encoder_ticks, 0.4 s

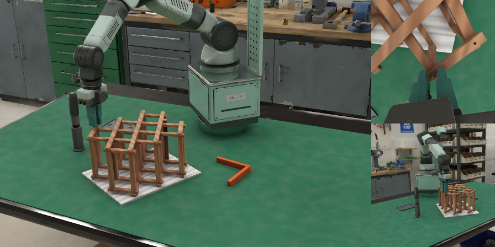R joints -5 53 29 81 -29 54 -85, 530 193 188, 1 0 -100, 80 61 1, 14. Camera 739 1894 896, -27 -88 -40, -95 31 -3
1986,2650,2381,2964,1718,2663,1080,14

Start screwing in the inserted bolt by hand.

1995,2654,2396,2964,1704,2666,1018,0
